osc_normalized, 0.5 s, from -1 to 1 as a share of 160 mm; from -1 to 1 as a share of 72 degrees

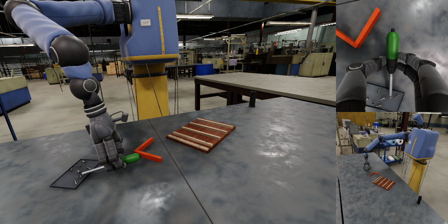R 845 -327 55, 5 21 -98, 97 -24 -1, 23, tips 0 -24 176, 15 21 177, -15 22 177. Base. Camera 1343 -292 374, -91 27 -31, 30 95 -6

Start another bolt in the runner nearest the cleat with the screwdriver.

[-0.013, -0.018, -0.034, 0.000, 0.000, 0.000, 0.89, 0.000, 0.000, 0.000, 0.000, 0.000, 0.000, 0.000, 0.000, 0.000, 0.000, 0.000, 0.000]
